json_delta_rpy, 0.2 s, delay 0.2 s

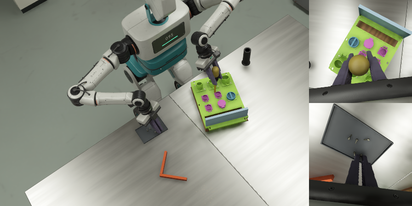R 407 -296 18, 29 10 -95, -32 95 0, 8. L 447 58 179, 37 9 -93, 26 -97 0, 35. Base. Camera 1211 -631 1663, -49 21 -85, 58 80 -14

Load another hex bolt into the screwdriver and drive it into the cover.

{"right": {"position": {"x": 0.1, "y": -0.6, "z": 0.0}, "grip": 0.00}, "left": {"position": {"x": -0.1, "y": 0.0, "z": -1.1}, "grip": 0.18}}
